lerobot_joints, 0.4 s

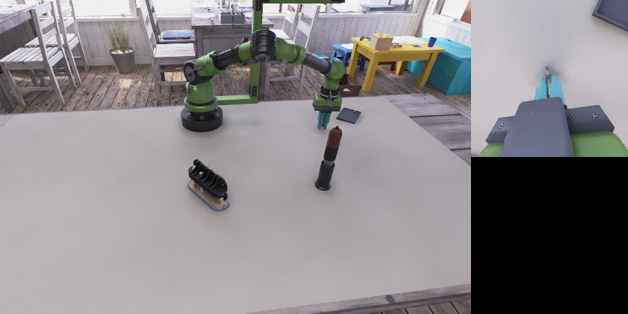R joints -38 61 60 88 -78 77 -81, 121 469 23, -1 0 -100, 19 98 0, 9. Camera 1067 -12 604, -80 11 -60, 13 99 1
{"j1.pos": -38.4, "j2.pos": 60.6, "j3.pos": 60.0, "j4.pos": 87.7, "j5.pos": -77.5, "j6.pos": 77.1, "j7.pos": -80.7, "grip.pos": 10}

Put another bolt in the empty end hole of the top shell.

{"j1.pos": -37.7, "j2.pos": 54.0, "j3.pos": 57.7, "j4.pos": 93.2, "j5.pos": -80.5, "j6.pos": 81.4, "j7.pos": -70.6, "grip.pos": 0}
